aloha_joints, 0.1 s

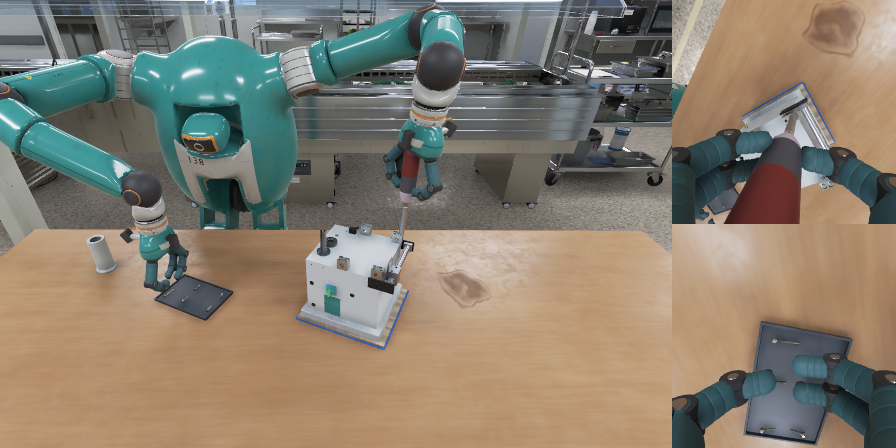R joints 100 39 -101 102 -93 62 94, 420 -53 43, 0 0 -100, -98 18 0, 12, tips 0 -15 130, 12 14 131, -12 14 130. L joints 127 98 -116 92 -64 89 46, 412 461 273, -12 -9 -99, 83 54 -15, 21, tips 0 20 129, 12 -17 130, -12 -20 130. Torso joints 462. Base. Camera 1057 323 607, -84 0 -54, 0 100 0
[2.210, 1.708, -2.029, 1.612, -1.110, 1.547, 0.799, 0.17, 0.000, 0.020, 0.129, 0.012, -0.017, 0.130, -0.012, -0.020, 0.130, 1.752, 0.688, -1.759, 1.783, -1.622, 1.087, 1.641, 0.09, 0.000, -0.015, 0.130, 0.012, 0.014, 0.131, -0.012, 0.014, 0.130, 0.462, 0.000, 0.000, 0.000]

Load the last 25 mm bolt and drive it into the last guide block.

[2.213, 1.714, -2.027, 1.627, -1.113, 1.548, 0.809, 0.05, 0.000, 0.007, 0.121, 0.012, -0.006, 0.124, -0.012, -0.010, 0.125, 1.752, 0.688, -1.759, 1.783, -1.622, 1.087, 1.641, 0.09, 0.000, -0.015, 0.130, 0.012, 0.014, 0.131, -0.012, 0.014, 0.130, 0.462, 0.000, 0.000, 0.000]
